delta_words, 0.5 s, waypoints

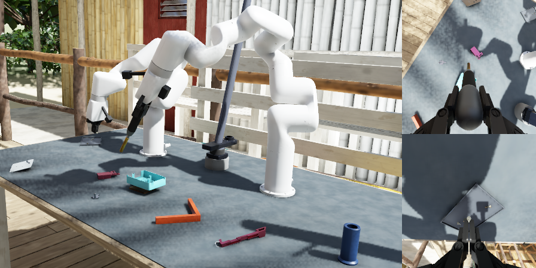R -510 439 1965, -17 97 15, -63 1 -78, 2. L -191 230 1327, -42 87 27, 28 -16 95, 35. Camera 518, 1 22 97, 100 -4 0

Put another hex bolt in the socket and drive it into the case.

R right 19 up 29 near 100 tipnear 5 ccw 1 tipright 8 close 2 L up 1 tipaway 0 close 35
